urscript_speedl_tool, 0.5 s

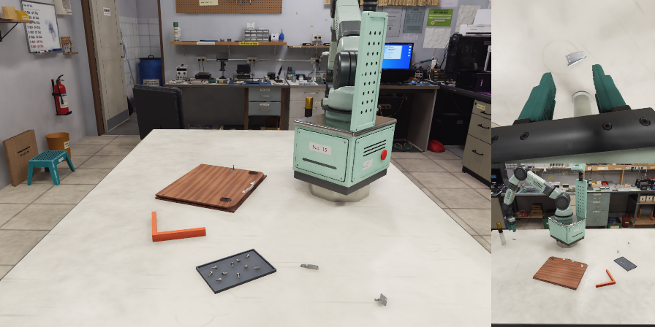R 383 384 1640, 0 100 0, -60 0 -80, 50. Camera 487, 0 33 94, 100 -1 0

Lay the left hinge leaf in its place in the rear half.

speedl(in_tool([-0.005, 0.002, 0.024, 0.00, 0.00, -0.65]), a=5)
rq_move(147)
